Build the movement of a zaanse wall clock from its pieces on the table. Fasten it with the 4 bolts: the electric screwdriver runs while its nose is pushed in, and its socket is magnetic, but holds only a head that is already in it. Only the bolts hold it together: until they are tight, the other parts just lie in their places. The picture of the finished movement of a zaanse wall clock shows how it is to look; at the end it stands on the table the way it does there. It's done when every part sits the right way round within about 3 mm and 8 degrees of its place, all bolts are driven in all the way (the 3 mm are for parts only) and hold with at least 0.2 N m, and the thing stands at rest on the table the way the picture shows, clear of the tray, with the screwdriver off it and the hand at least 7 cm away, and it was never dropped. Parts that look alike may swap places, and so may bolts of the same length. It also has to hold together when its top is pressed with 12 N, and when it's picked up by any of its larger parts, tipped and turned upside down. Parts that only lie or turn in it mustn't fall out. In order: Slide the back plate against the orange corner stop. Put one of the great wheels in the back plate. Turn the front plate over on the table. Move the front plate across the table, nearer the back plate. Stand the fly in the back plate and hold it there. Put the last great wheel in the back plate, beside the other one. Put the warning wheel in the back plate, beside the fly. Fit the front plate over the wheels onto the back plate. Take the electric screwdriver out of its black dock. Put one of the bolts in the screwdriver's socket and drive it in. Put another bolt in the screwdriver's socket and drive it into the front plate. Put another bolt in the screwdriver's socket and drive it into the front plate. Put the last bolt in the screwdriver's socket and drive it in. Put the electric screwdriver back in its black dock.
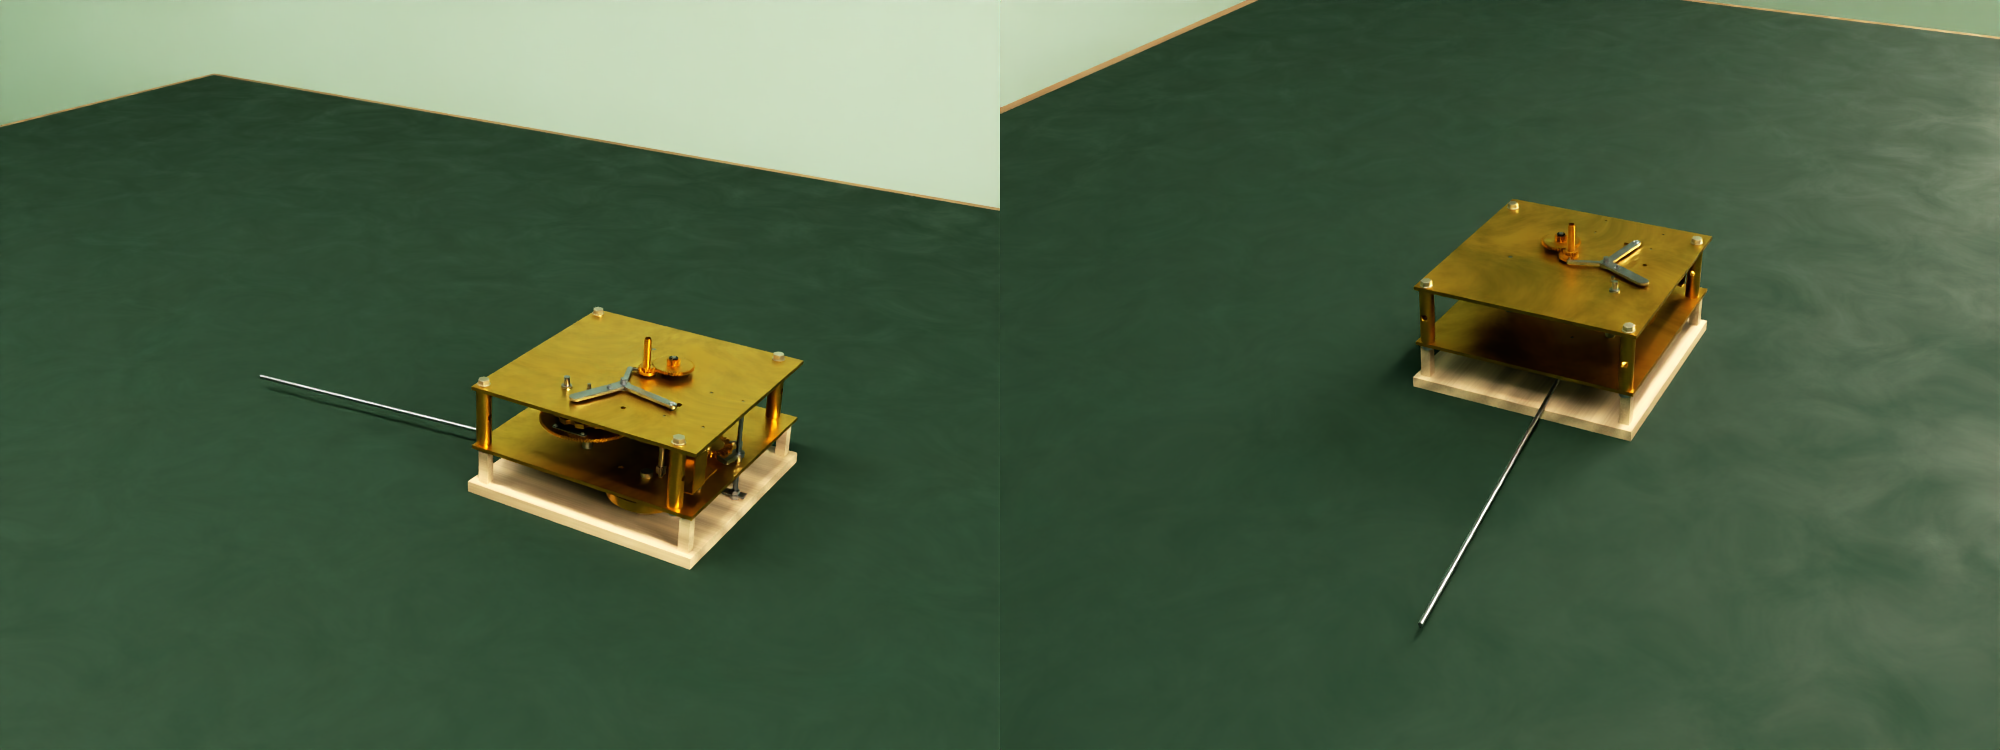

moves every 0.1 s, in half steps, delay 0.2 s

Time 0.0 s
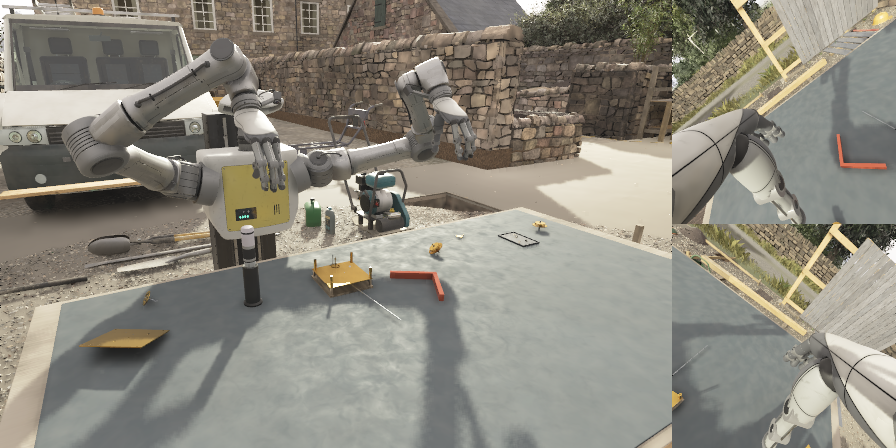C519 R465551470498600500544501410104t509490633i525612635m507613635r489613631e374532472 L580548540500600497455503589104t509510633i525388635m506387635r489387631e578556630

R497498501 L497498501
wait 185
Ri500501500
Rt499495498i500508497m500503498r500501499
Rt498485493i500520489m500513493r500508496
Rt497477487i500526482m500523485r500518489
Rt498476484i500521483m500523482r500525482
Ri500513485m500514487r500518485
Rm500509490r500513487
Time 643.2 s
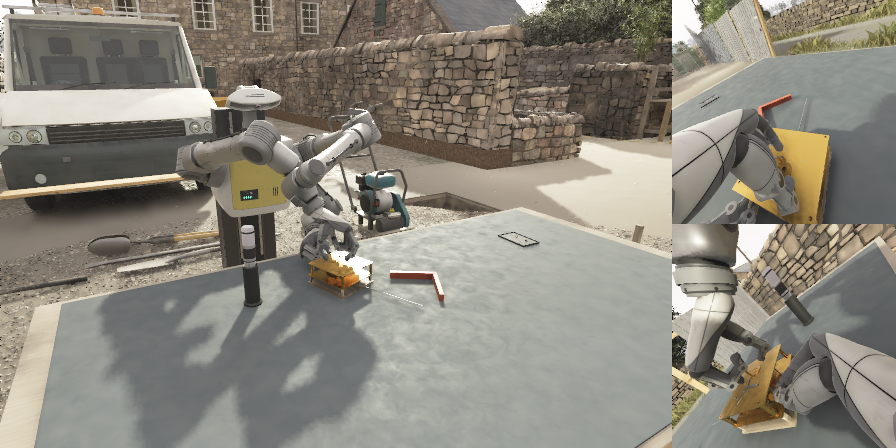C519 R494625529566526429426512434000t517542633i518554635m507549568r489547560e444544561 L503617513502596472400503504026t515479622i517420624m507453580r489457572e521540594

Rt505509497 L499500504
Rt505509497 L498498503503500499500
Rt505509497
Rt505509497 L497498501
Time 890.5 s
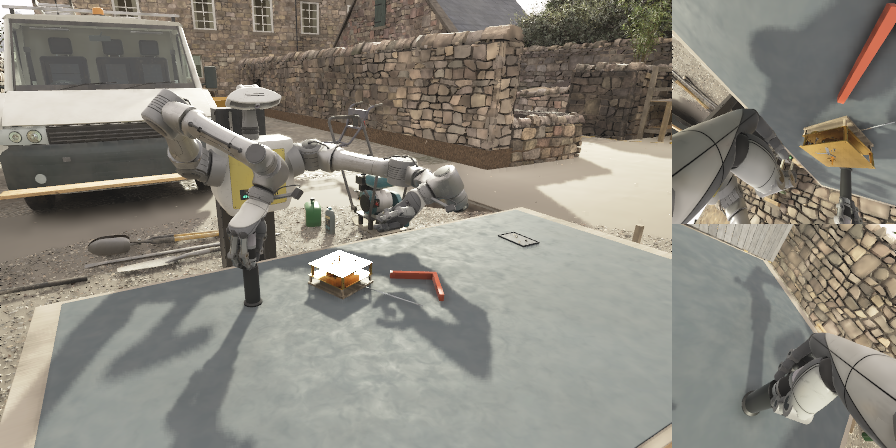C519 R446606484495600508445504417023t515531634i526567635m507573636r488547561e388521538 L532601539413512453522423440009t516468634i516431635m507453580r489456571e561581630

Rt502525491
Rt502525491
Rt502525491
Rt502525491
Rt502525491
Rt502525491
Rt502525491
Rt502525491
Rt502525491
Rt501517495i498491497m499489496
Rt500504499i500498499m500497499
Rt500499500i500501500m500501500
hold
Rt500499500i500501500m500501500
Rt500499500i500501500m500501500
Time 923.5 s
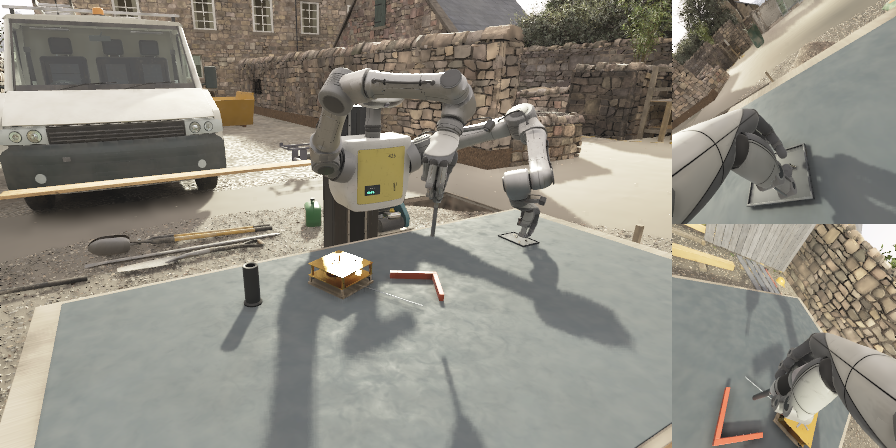C519 R563568498494599511444505417021t516532633i527569634m507569634r489546561e503509561 L667630588502600500427502432003t517463622i519435624m507453580r489457571e670538639

Rt490524491
Rt490524491
Rt490524491
Rt490524491 L499498502
Rt490524491
Rt490524491
Rt490524491
Rt490524491 L500500500
Rt490524491 L503502499
Rt490524491 L503504499
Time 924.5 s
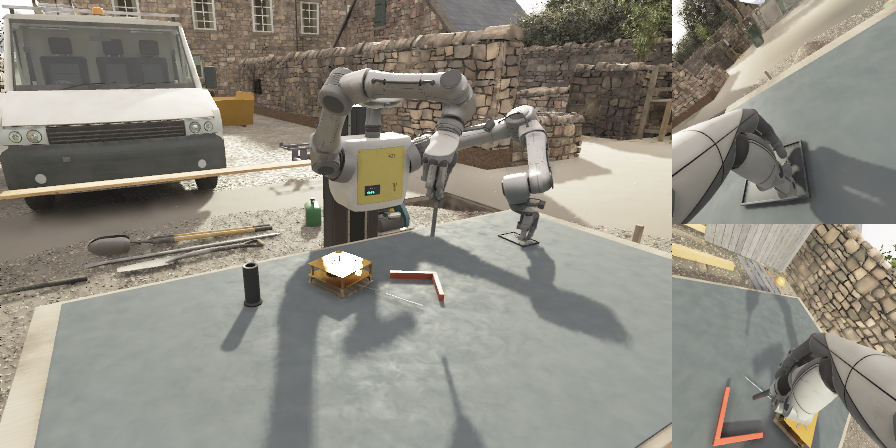C519 R563567498494599511444505417021t516532633i526569635m507569634r489546561e503509561 L666632588502600500426502432003t517463622i519435624m507453580r489457571e670540638

Rt490524491 L500504500
Rt490524491m500492497
Rt490524491
Rt490524491 L499500502
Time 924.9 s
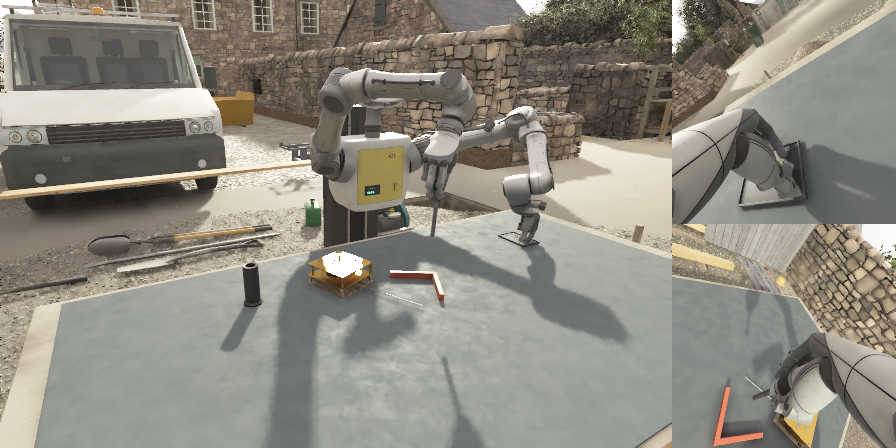C519 R563568498494599511444505417021t516532633i526569635m507569634r489546561e503509561 L667633587502600500427502432003t517463622i519435624m507453580r489457571e671540638

Rt490524491
Rt490524491
Rt490524491 Li499499500
Rt490524491
Rt490524491
Rt490524491 Lt500497500i500503500
Rt490524491 Lt501496500i501504500
Rt490524491 Lt501496500
Rt490524491 Lt501495500i501504500
Rt490524491 Lt501496500i500504500
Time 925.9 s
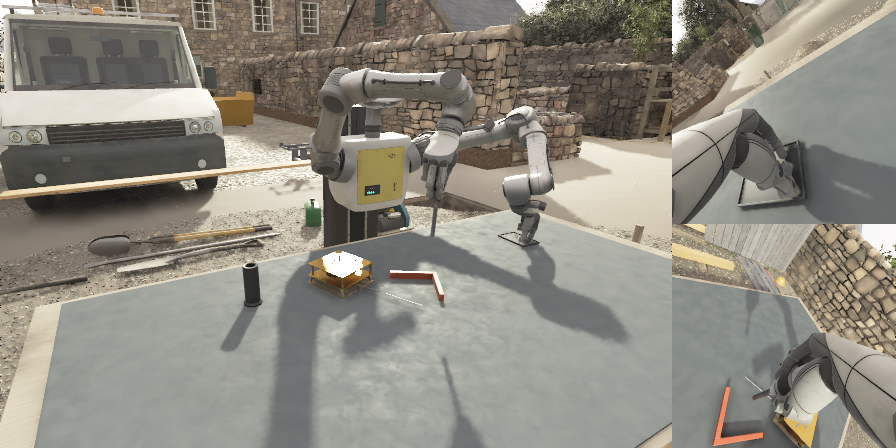C519 R563567498494599511444505417021t516532633i526569635m508570634r489546561e503509560 L667633587503600500427502432000t518461622i519437623m507453580r489457571e671540637

Rt490524491 Lt501496500
Rt490524491i498491497 Lt501497500i500504500
Rt490524491 Lt500499500i500501500
Rt490524491 Lt501496498i501504498m500500498r500500498
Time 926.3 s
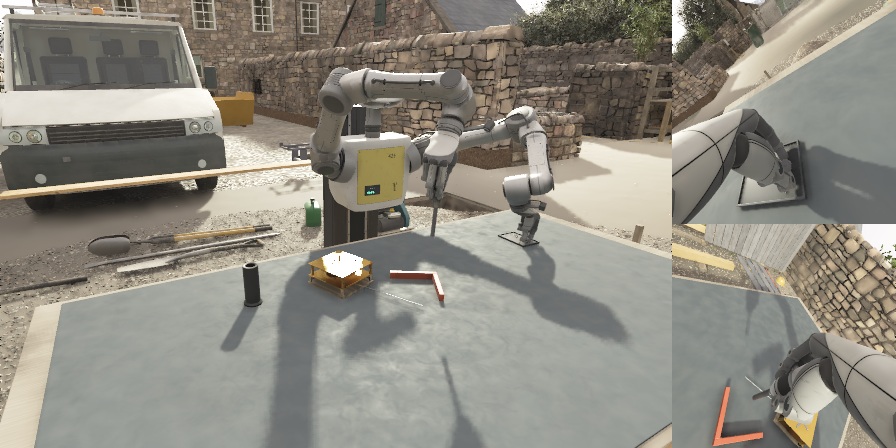C519 R563567498494599511444505417021t516532633i526569635m508570634r489546561e503509561 L667634587502600500427502432000t519456622i519441623m507453580r489457571e671541637

Rt490524491 Lt501493497i501506497m500500496r500500497
Rt490524491 Lt501493497r500500497
Rt490524491 Lt501493498m500500497r500500497
Rt490524491 Lm500500497r500500497
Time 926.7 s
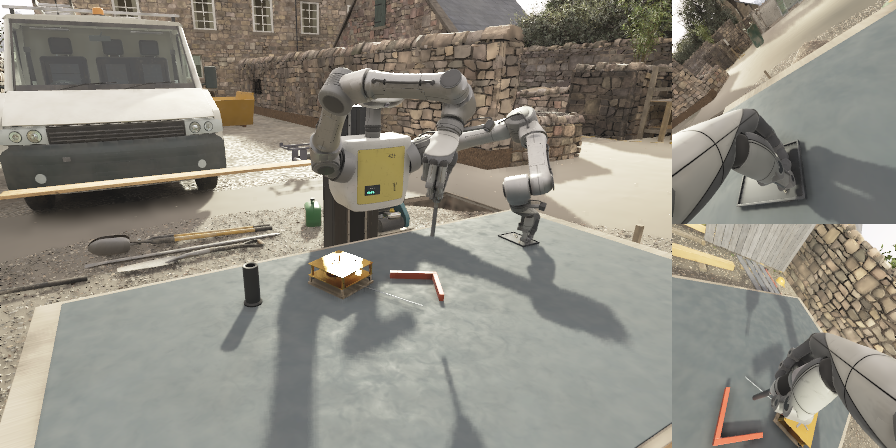C519 R563568498494599511444505417021t516532633i526569634m508570634r489546561e503509561 L667634587502600500426502432000t519455622i520443623m507453578r489457570e671541637

Rt490524491 Lt501493497m500500497r500500497
Rt490524491 Lt500494497i501506497m500500497r500500497
Rt490524491 Lt500494497m500500497r500499497
Rt490524491 Lt500494497m500500497r500499497
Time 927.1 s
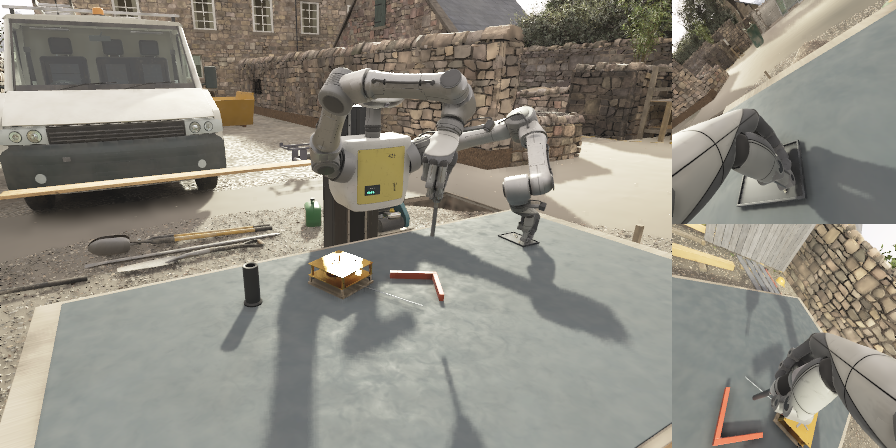C519 R563567498494599511444505417021t516532633i526569634m508570634r489546561e503509561 L667634587502600500426502432000t519455622i520443623m507453574r489456566e671541637

Rt490524491 Lt500493497m500500497r500499497
Rt490524491 Lt500493497m500500497
Rt490524491 Lt500493497m500499498r500499498
Rt490524491 Lt500493497m500499498
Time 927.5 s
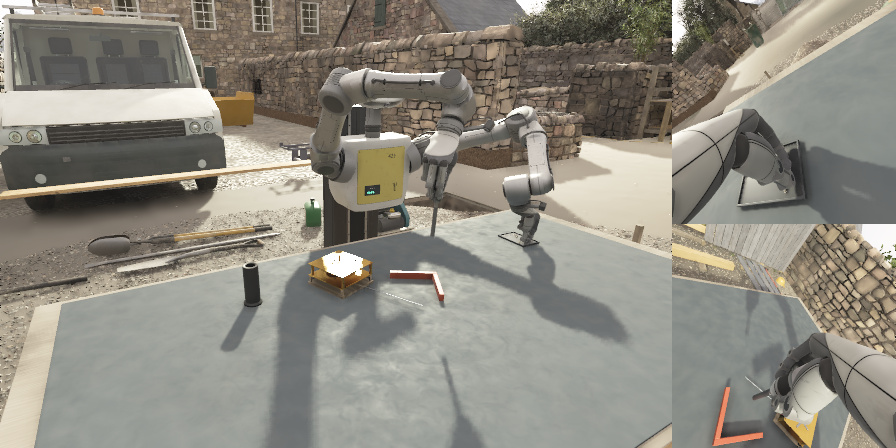C519 R563567498494599511444505417021t516532633i526569634m508570634r489546561e503509561 L667634587502600500427502432000t519455622i520443623m507453570r489455562e671541637

Rt490524491 L498496503t500493497r500498499
Rt490524491 L498490503t500493497
Rt490524491 L499486502t500493497
Rt490524491 L497482501t500493497
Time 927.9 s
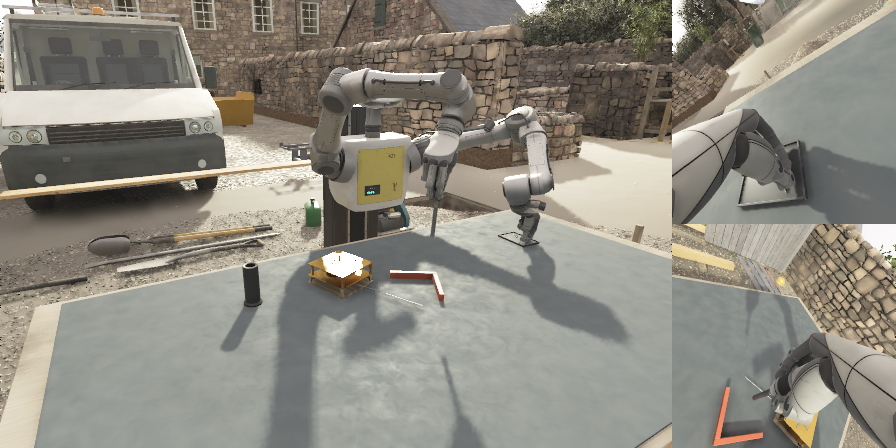C519 R563568498494599511444505417021t516532633i526569634m508570634r489546561e503509561 L667633587502600500427502432000t519455622i520443623m507452568r489454560e671540638

Rt490524491 L499480502t500493497
Rt490524491 L499478502t500493497e496488499
Rt490524491 L499480502t500493497
Rt490524491 L499482502500496500500t500493497
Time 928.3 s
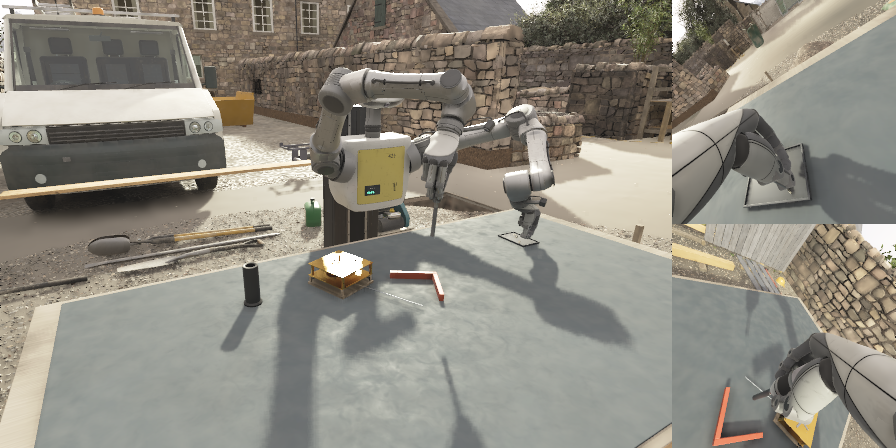C519 R563567498494599511444505417021t516532633i526569634m508570634r489546561e503509561 L667630588502600500426502432000t519455622i520443623m507452567r489453560e671539639

Rt490524491 L500484500499488502500t500493497
Rt490524491 L499486497497474501500t500493497
Rt490524491 L499490497497460501500t500493497
Rt490524491 L501494496496452502500t500493497
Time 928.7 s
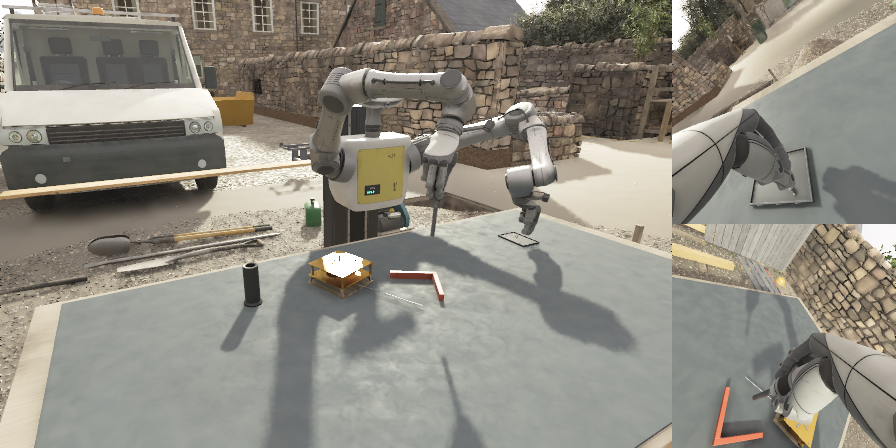C519 R563567498494599511444505417021t516532633i526569634m508570634r489546561e503508560 L667626587502600499431501428000t519455622i520443623m507452567r489453560e670537639

Rt490524491 L502496497496450502500t500493497
Rt490524491 L502498497494452501500t500493497
Rt490524491 L499496497494452501500t500493497
Rt490524491 L501496498494450501500t500493497
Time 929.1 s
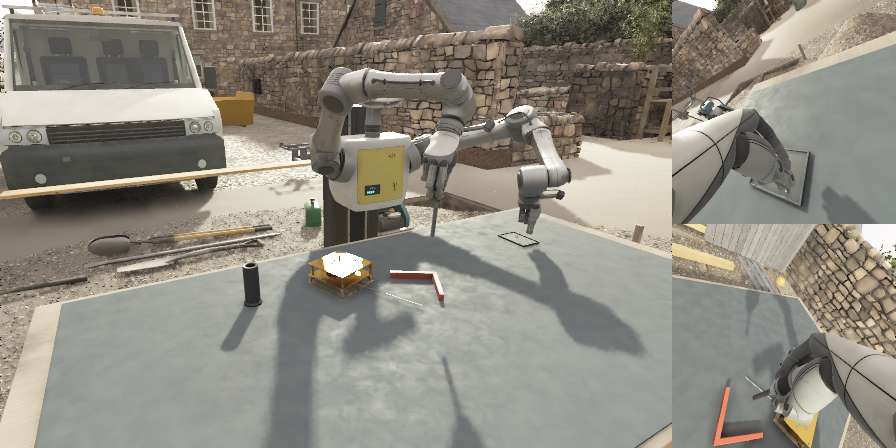C519 R563568498494599511444505417021t516532633i526569634m508570634r489546561e503508560 L667626586501600497460498408000t519455622i520443623m507452567r489453560e671540638

Rt490524491 L501498498496450499500t500493497e502514494
Rt490524491 L501498496496450499500t500493497
Rt490524491 L501498496496452499500t500493497
Rt490524491 L501500496496452499500t500493497
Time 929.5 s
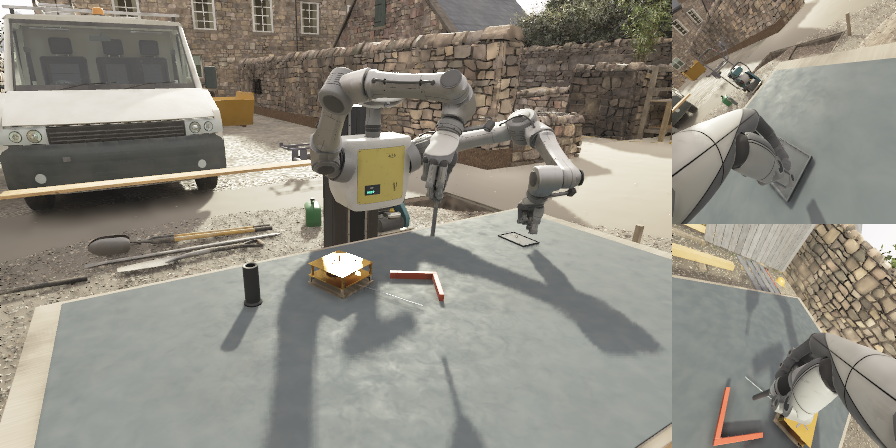C519 R563567498494599511444505417021t516532633i526569634m508570634r489546561e503508560 L666625585503600495496495400000t519455622i520443623m507452567r489453560e672542638

Rt490524491 L499500497496454499500t500493497
Rt490524491 L501504498496466499500t500493497
Rt490524491 L500510500497482501500t500493497
Rt490524491 L500514500t500493497
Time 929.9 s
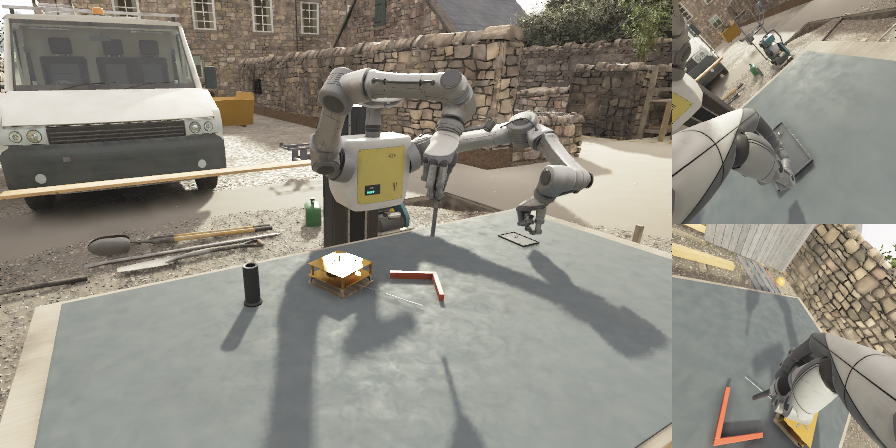C519 R563568498494599511444505417021t516532633i526569634m508570634r489546561e503508560 L666626583506600493530492405000t519455622i520443623m507452567r489453560e673545639

Rt490524491 L498514499t500493497
Rt490524491 L498516499t500493497
Rt490524491 L498516499t500493497
Rt490524491 L500514500t500493497
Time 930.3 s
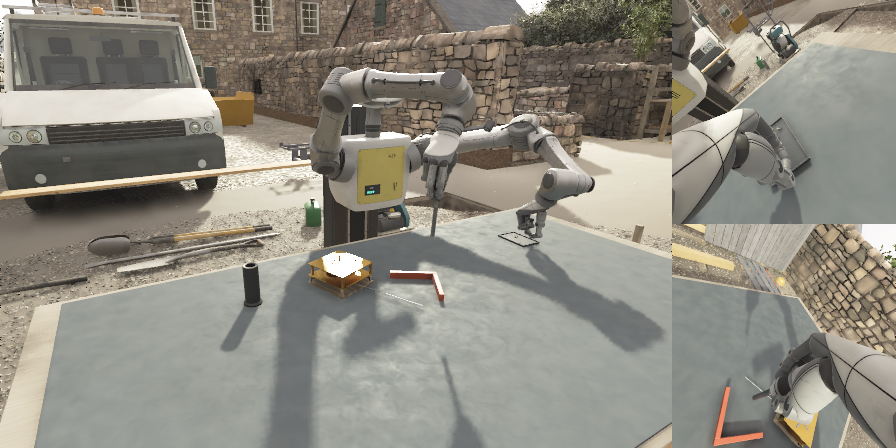C519 R563567498494599511444505417021t516532633i526569634m508570634r489546561e503508560 L666629583506600493534491406000t519455622i520443623m507452567r489453560e674547639

Rt490524491 L500510500t500493497
Rt490524491 L500508500t500493497
Rt490524491 L499504502t500493497
Rt490524491 Lt500493497
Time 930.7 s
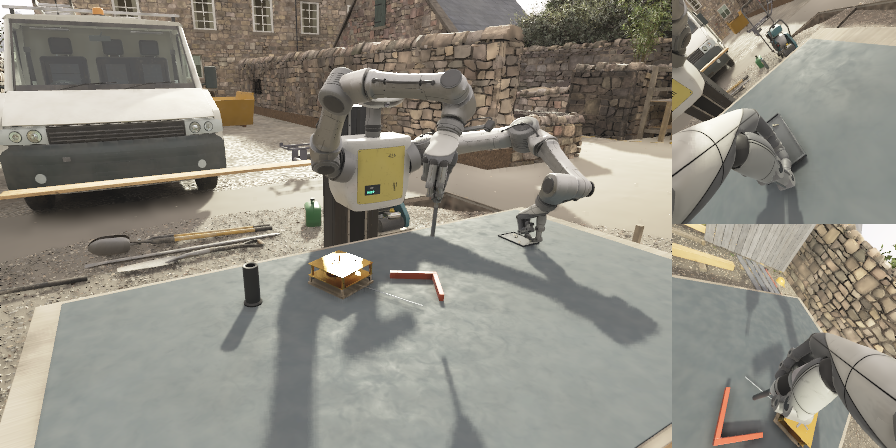C519 R563567498494599511444505417021t516532633i526569634m508570634r489546561e503508560 L666632582506600493534491406000t519455622i520443623m507452567r489453560e674549638

Rt490524491 Lt500493497
Rt490524491 Lt500493497
Rt490524491 L497498501t500493497
Rt490524491 Lt500493497
Rt490524491 Lt500493497i501505498
Rt490524491 L499498502500498500500t500496499i501503499
Rt490524491 Lt500499500i500501500
Rt490524491 L496496502t500501500i500499500
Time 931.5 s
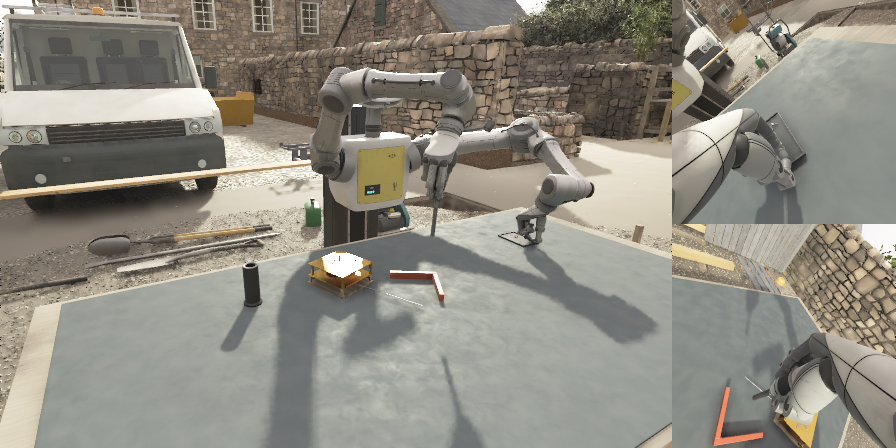C519 R563567498494599511444505417021t516532633i526569634m508570634r489546561e503508560 L666633582506600493534491406000t519455622i520443623m507452567r489453560e674550638

Rt490524491
Rt490524491 Lt500502500i500498500
Rt490524491 Lt499504500i499497500m500501503r500501503
Rt490524491 L499498502t499506500i499495500m500501506r500502505
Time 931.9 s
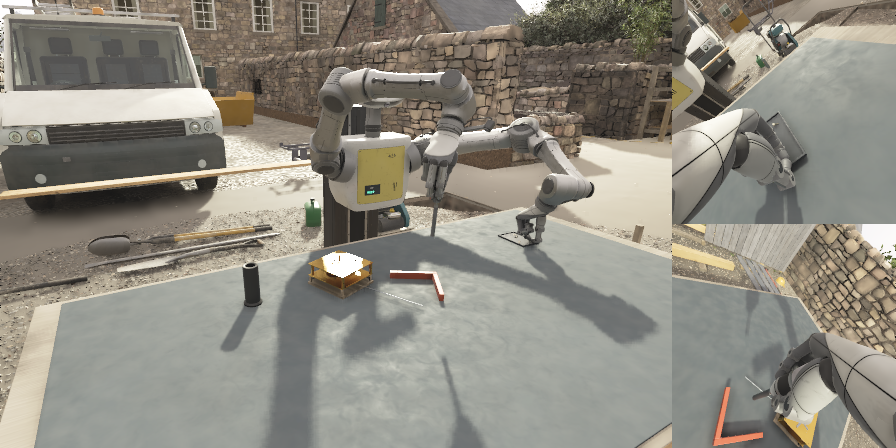C519 R563567498494599511444505417021t516532633i526569634m508570634r489546561e503508560 L666633582506600493535491407000t519455623i520442623m507452567r489453560e674550638

Rt490524492 Lm500501509r500501506
Rt490524492 Lm499500507r500501506
Rt490524491 Lm499500505r500501505
Rt490524491 Lr500502504
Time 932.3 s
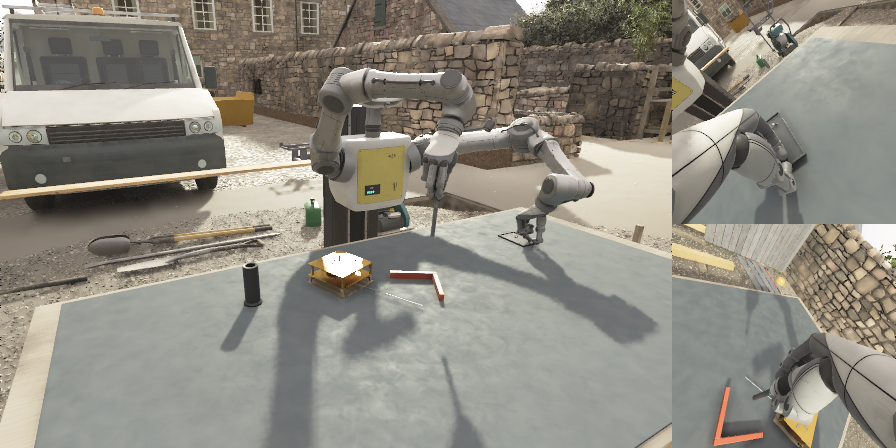C519 R563567498493599511444505417021t516532633i526569634m508570634r489546561e503508560 L666633582506600493535491407000t518461623i519437623m507453573r489455565e674550638

Rt490524491 Lm500500502r500501503
Rt490524491 Lm500500503
Rt490524491
Rt490524491
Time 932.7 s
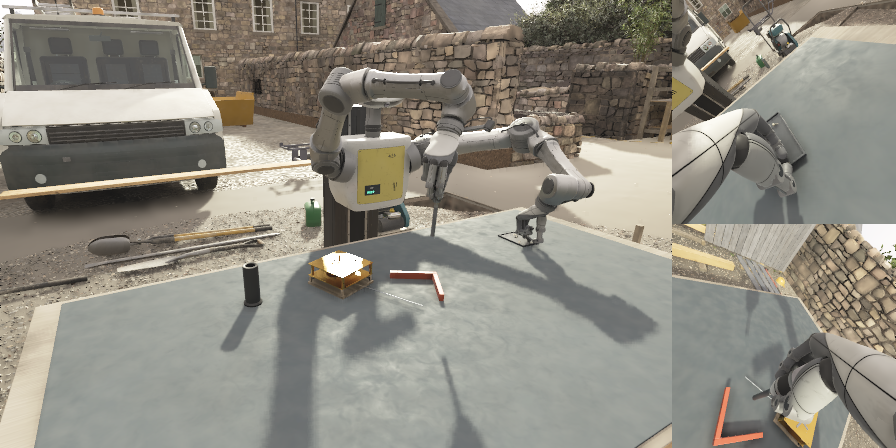C519 R563567498494599511444505417021t516532633i526569634m508570634r489546561e503508560 L666633582506600493535491407000t518462623i519436624m507453579r489456571e674550638

Rt490524491
Rt490524491
Rt490524491
Rt490524491
Rt490524491
Rt490524491
Rt490524491
Rt490524491
Rt490524491
Rt490524491
Rt490524491
Rt490524491
Rt490524491
Rt490524491
Rt490524491
Rt490524491
Rt490524491
Rt490524491
Rt490524491
Rt490524491
Rt490524491
Rt490524491
Rt490524491
Rt490524491
Rt490524491
Rt490524491
Rt490524491
Rt490524491
Rt490524491
Rt490524491
Rt490524491
Rt490524491
Rt490524491
Rt490524491
Rt490524491
Rt490524491
R498494503t490524491
R496484502t490524491 L498494503
R499474504t490524491 L498488503
R508468513502500494500t490524491 L501482506
R521472526502500487500t490524491 L510482507502500501500
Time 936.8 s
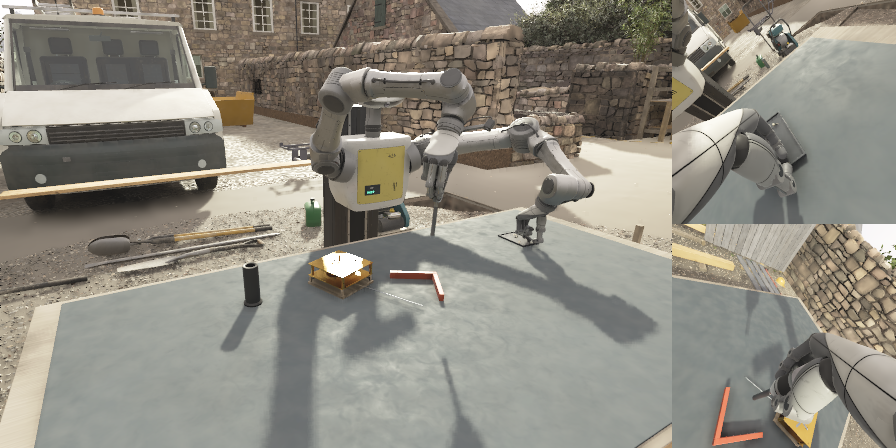C519 R563566498493599511444505417021t516532633i526569634m508570634r489546561e503508561 L666633582506600493535491407000t518462623i519436624m507454580r489456571e674550638

R535496545503500478500t490524491 L528488509507500504500
R546520560503498471500t490524491 L544496510513500506500
R552532566505498467500t490524491 L548504508513500506500
R553532569506500466500t490524491 L539508507511500505500
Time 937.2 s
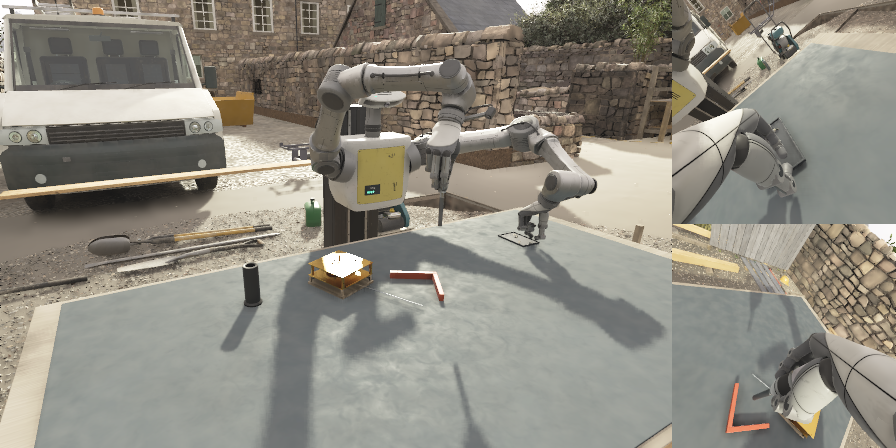C519 R568563503502599512445511417021t516532633i526569634m508570634r489546561e501506562 L669630584504600495535494406000t518462623i519436624m507454580r489456571e674549639

R556534571506500466500t490524491e486508493 L521516504
R556536571506500466500t490524491 L504522501e492516483
R553538569506498466500t490524491i499491497 L496516499
R549540564506498466500t490524491 L492504497
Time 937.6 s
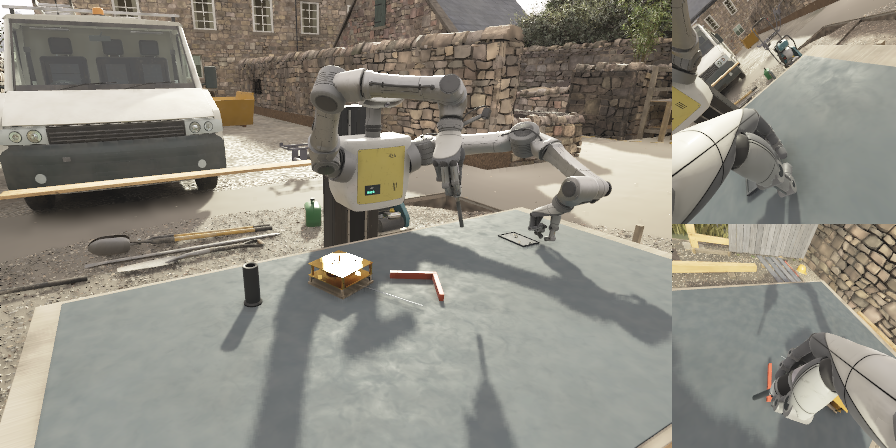C519 R581571518526595515450526417021t516532633i526569634m508570634r489546561e496507561 L677631585500600503535503406000t518462623i519436624m507454580r489456571e674554636

R549544564508500467500t490524491 L492498497500500500500
R550546565507500468500t490524491i498492497 L494498498
R551548563507498468500t490524491
R553548562505498467500t490524491e519518486
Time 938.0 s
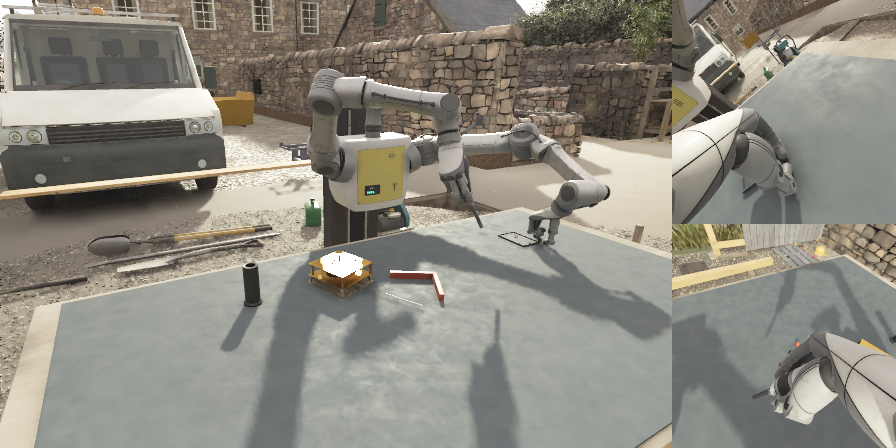C519 R594579532548586519459541418021t516532633i527569634m508570634r489546561e494510558 L676634584500600503535503406000t518462623i519436624m507454580r489456571e673555635

R551550563505498467500t490523491
R554552567507500468500t490523491
R554552567507500468500t490523491
R551554563506498470500t490523491e555516501
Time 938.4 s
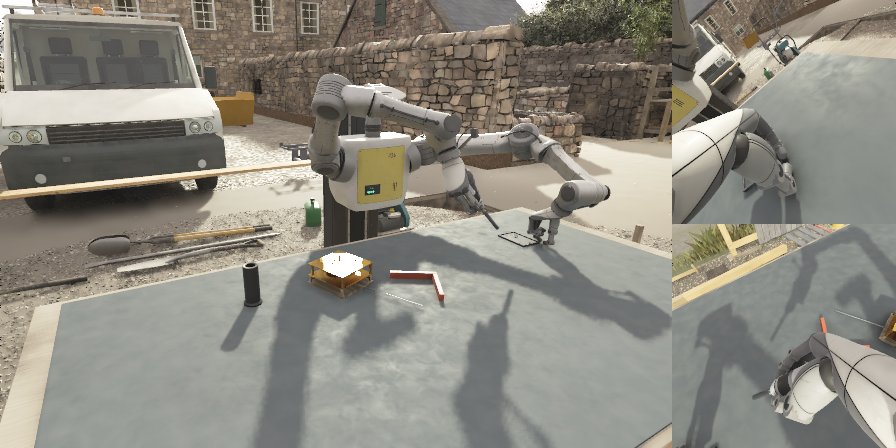C519 R606590545566572522470552420021t516532633i527569634m508570634r489546561e498513556 L676634584500600503535503406000t518462623i519436624m507454580r489456571e673555634

R550558562506498470500t490523491
R550558562506500470500t490523492
R547560563505500472500t490523492
R546558564505500472500t490523492
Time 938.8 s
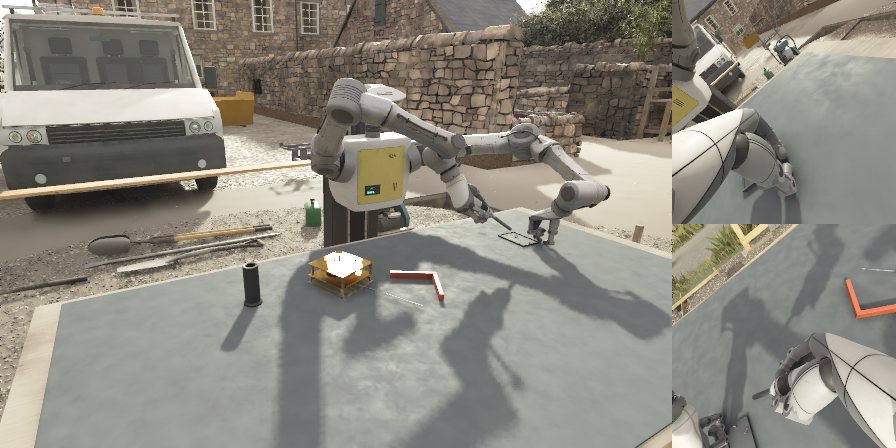C519 R619601559580555526484561422021t516532633i527569634m508570634r489546561e509516556 L676634584500600503535503406000t518462623i519436624m507454580r489456571e673555634

R541558557503500473500t490523492
R533556544503500478500t490523492
R518550527503500485500t490523492
R505542511t490523492
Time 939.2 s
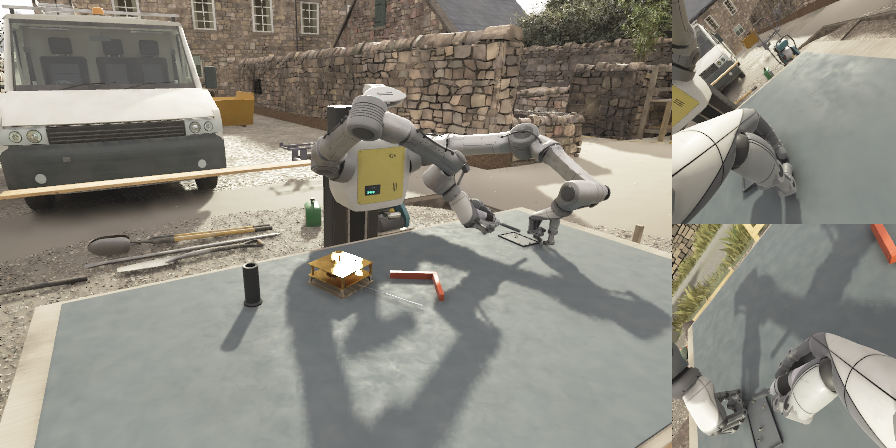C519 R630613571589537528497565424021t516532633i527569634m508570634r489546561e523529553 L676634584500600503535503406000t518462623i519436624m507454580r489456571e673555634

R498530503t490523492
R496518502t490523491
R496508502t490523491
Rt490523491
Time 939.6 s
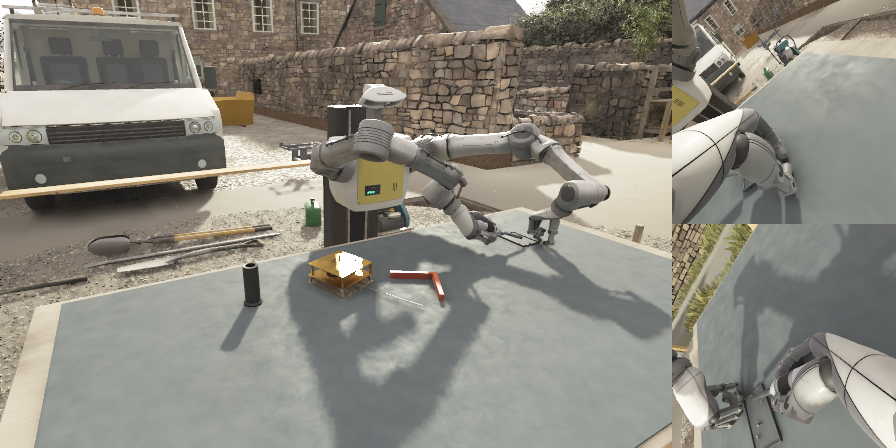C519 R633622575591531529501566425021t516532633i527569634m508570634r489546561e526542549 L676634584500600503535503406000t518462623i519436624m507454580r489456571e673555634

Rt490523492
Rt490523492
Rt490523492
Rt490523491
Rt490523491
Rt490523491
Rt490523492
Rt490523492
Rt490523492
Rt490523491
Rt490523491
Rt490523491
Rt490523492
Rt490523492
Rt490523492
Rt490523491
Rt490523491
Rt490523491
Rt490523491
Rt490523492
Rt490523492
Rt490523492
Rt490523491
Rt490523491
Rt490523491
Rt490523491
Rt490523492
Rt490523492
Rt490523491
Rt490523491
Rt490523491
Rt490523491
Rt490523492m500491497
Rt490523492
Rt490523491
Rt490523491
Rt490523491
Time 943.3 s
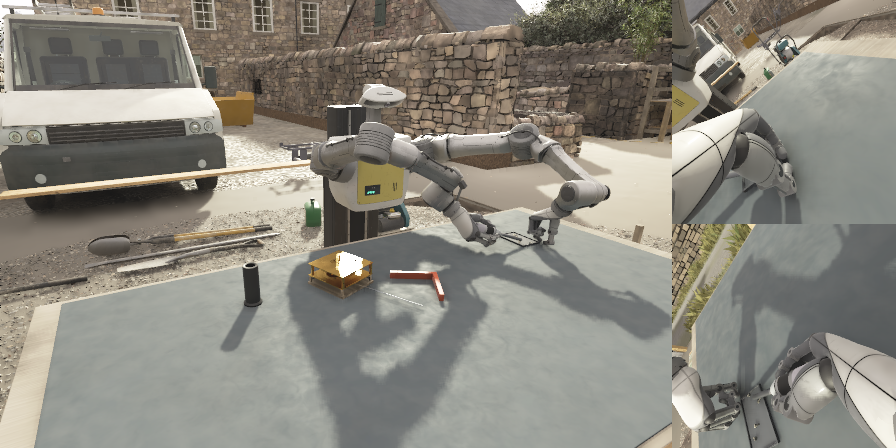C519 R633623575591531528501566425021t516532633i527569634m508570635r489546561e527543548 L676634584500600503535503406000t518462623i519436624m507454580r489456571e673555634

Rt490523491
Rt490523491
Rt490523492
Rt490523492
Rt490523491
Rt490523491
Rt490523491
Rt490523491
Rt490523491
Rt490523492
Rt490523492
Rt490523491m499491496
Rt490523491
Rt490523491
Rt490523492
Rt490523492
Rt490523492
Rt490523492
Rt490523492
Rt490523491
Rt490523491
Rt490523491
Rt490523492
Rt490523492
Rt490523492
Rt490523491
Rt490523491
Rt490523491
R499498502t490523491
R500500500t490523492
R506504499t490523492
R508506498499500502500t490523492
R510506499t490523491e516498508
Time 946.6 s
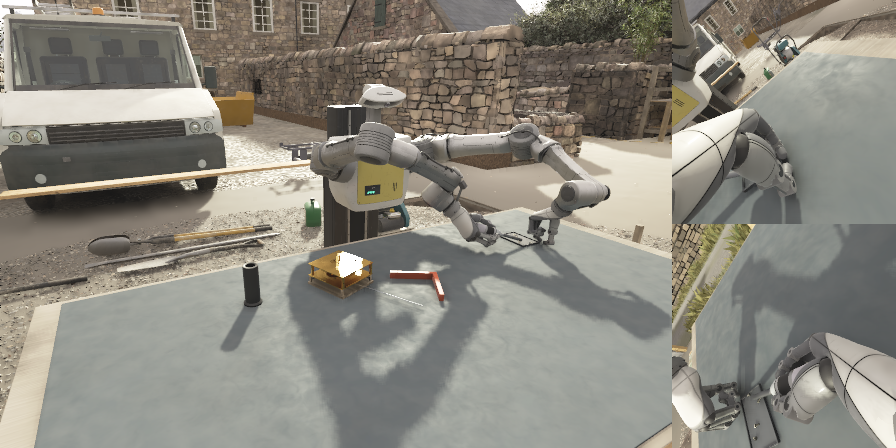C519 R633624575591531528501566425021t516532633i527569634m508570634r489546561e527543549 L676634584500600503535503406000t518462623i519436624m507454580r489456571e673555634

R510504499t490523491
R507502500499500502500t490523491
R504502498t490523491
Rt490523492
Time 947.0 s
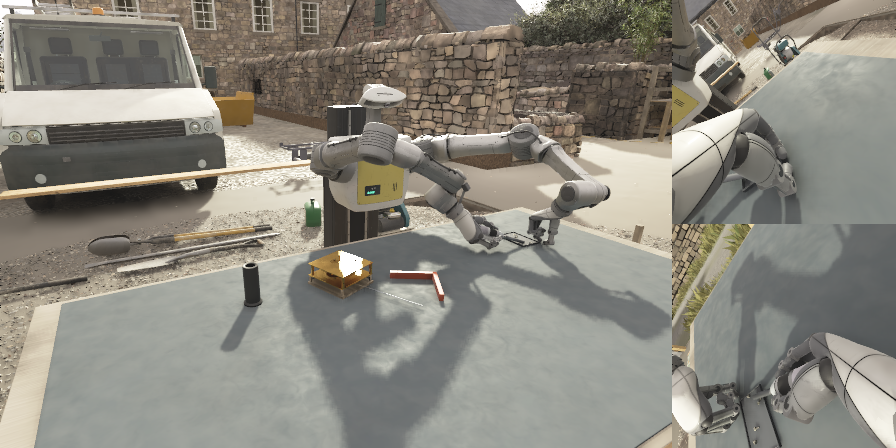C519 R636625574590532529500566425021t516532633i527569634m508570634r489546561e530544550 L676634584500600503535503406000t518462623i519436624m507454580r489456571e673555634

Rt490523492
Rt490524491
Rt490524491
Rt490524491i498492498
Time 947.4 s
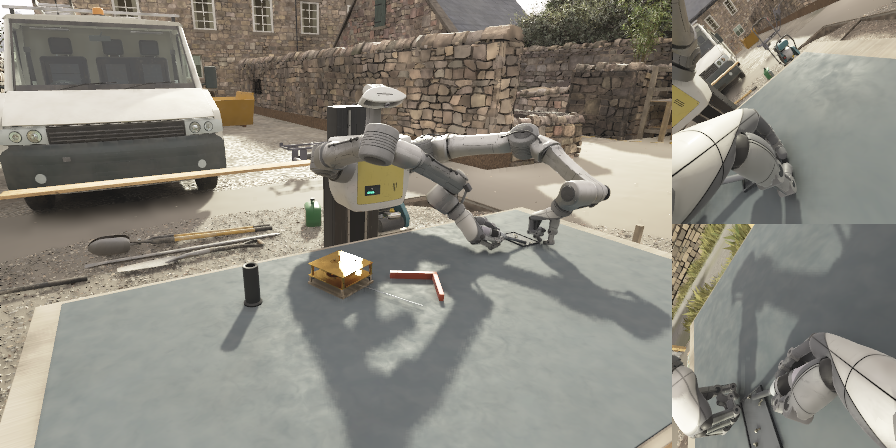C519 R637626574590532528500566425021t516532633i527569634m508569634r489546561e530544550 L676634584500600503535503406000t518462623i519436624m507454580r489456571e673555634

Rt490524491
Rt490524491
R499500502t490524491
R499502502t490524491
Rt490524491
R497502501501500503500t490524491
Rt490524491
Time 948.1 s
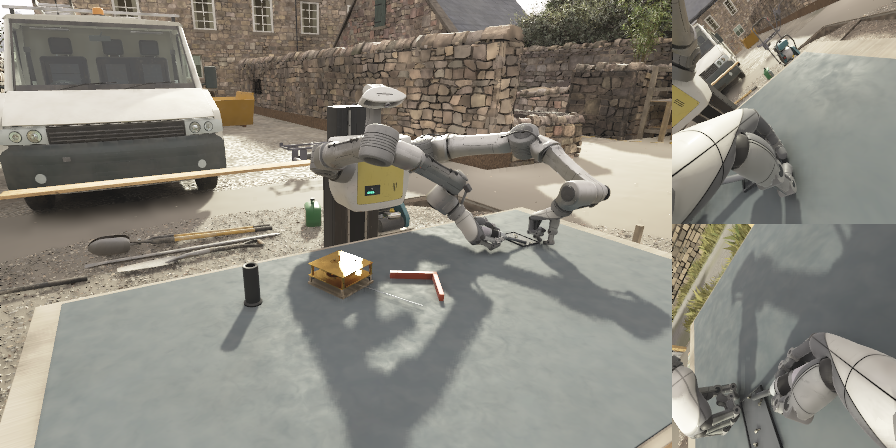C519 R637626574591531528501566425021t516532633i526569634m508569634r489546561e530545550 L676634584500600503535503406000t518462623i519436624m507454580r489456571e673555634

Rt490524491
Rt490524491
Rt490524491m500492497
Rt490524491
R499500502t490524491
R503500502t490524491
R508500503499500504500t490524491
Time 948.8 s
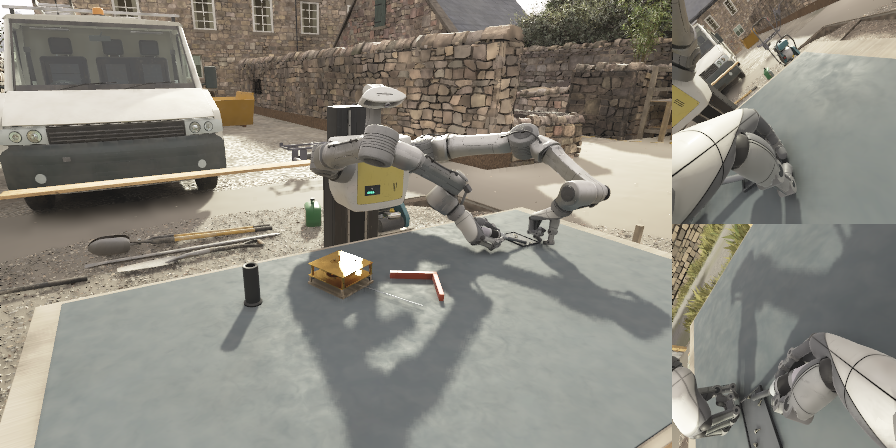C519 R637626574591531529501567425021t515531633i526568634m508569634r489546561e530545550 L676634584500600503535503406000t518462623i519436624m507454580r489456571e673555634

R511502505t490524491m499493497
R513502506t490525491
R513502509498500506500t490525491
R512500508t490525491
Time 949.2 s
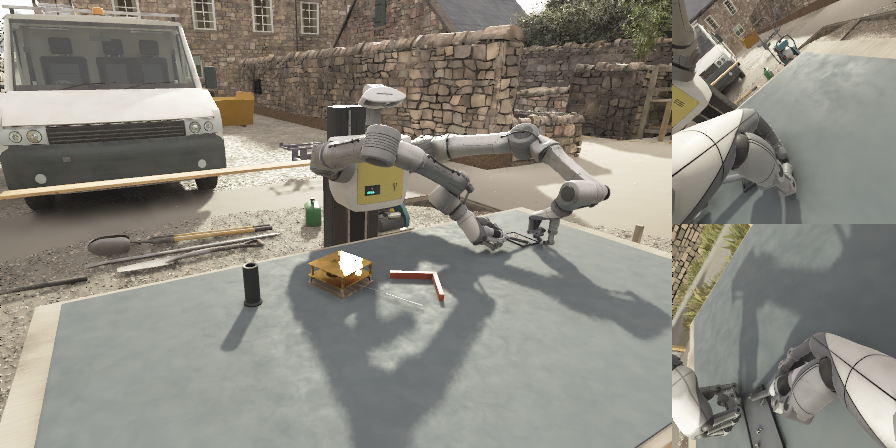C519 R639627574591531528500567425021t515531633i526568634m508569634r489546561e532545550 L676634584500600503535503406000t518462623i519436624m507454580r489456571e673555634

R512500508499500504500t490525491
R511502509t490525491
R511502509t490525491
R512502508t490525491
